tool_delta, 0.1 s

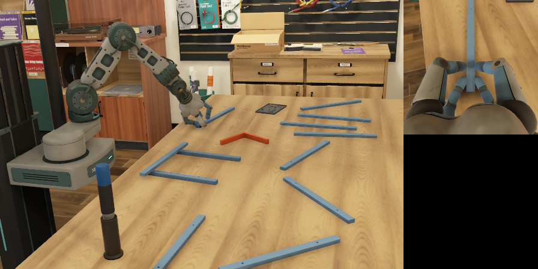R -32 612 1993, 36 74 56, 32 47 -82, 32, tips 0 -26 157, 25 0 158, 0 26 158, -26 0 157. Base. Camera 1400, -2 32 95, 100 5 0

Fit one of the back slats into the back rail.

R498502502500500500492t500504498i492500496m500493496r507500496
